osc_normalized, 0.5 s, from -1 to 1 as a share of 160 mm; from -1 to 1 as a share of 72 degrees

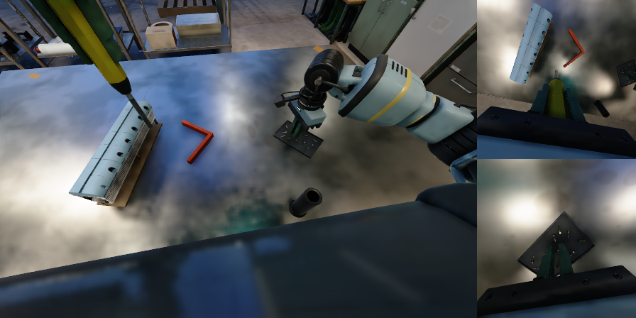R 528 -261 792, 0 0 -100, 99 13 1, 10. L 498 148 1086, -1 -1 -100, 0 -100 1, 30. Base. Camera 209 -11 1205, 51 -9 -85, -17 -99 0

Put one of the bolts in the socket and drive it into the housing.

[-0.003, 0.027, -0.013, 0.000, 0.000, 0.000, 0.82, 0.000, 0.000, 0.000, 0.000, 0.000, 0.000, 0.99, 0.000, 0.000, 0.000]
